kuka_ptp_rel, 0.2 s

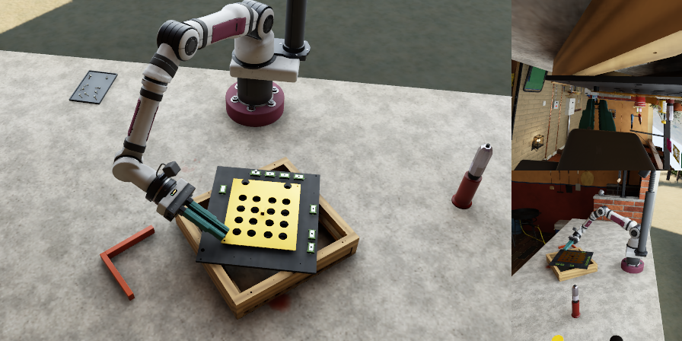R joints 25 67 74 46 91 14, 525 6 98, 33 87 -36, -93 36 1, 6. Camera 1135 170 966, -67 -10 -73, -15 99 0

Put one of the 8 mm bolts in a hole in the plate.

PTP_REL {A1 -0.08, A2 0.70, A3 -0.95, A4 -0.02, A5 0.03, A6 0.25}
GRIP(0.4)
